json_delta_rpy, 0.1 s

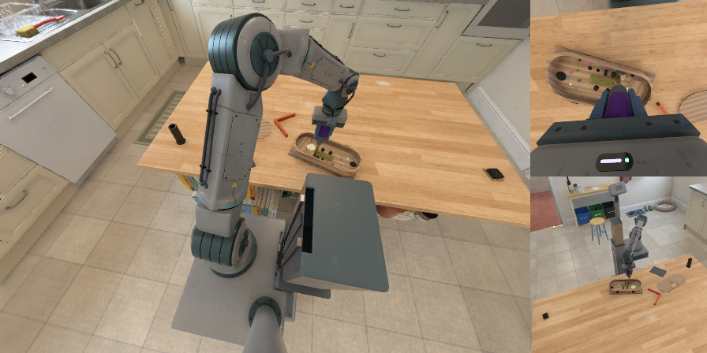R -199 -459 152, 0 0 -100, 100 1 0, 34. Base. Head -80 58. Camera -64 83 668, 9 -52 -85, -99 -17 0

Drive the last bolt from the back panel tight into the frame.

{"arm": {"position": {"x": 1.0, "y": 0.2, "z": 0.0}, "grip": 0.22}}
